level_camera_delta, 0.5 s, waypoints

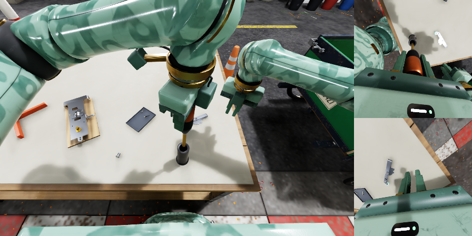R 199 403 317, 0 100 0, 87 0 -50, 14. L 16 261 185, -3 100 2, 49 0 87, 36. Base. Camera 525, 0 81 58, 100 0 0

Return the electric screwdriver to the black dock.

R500500500 L499563500500500500465
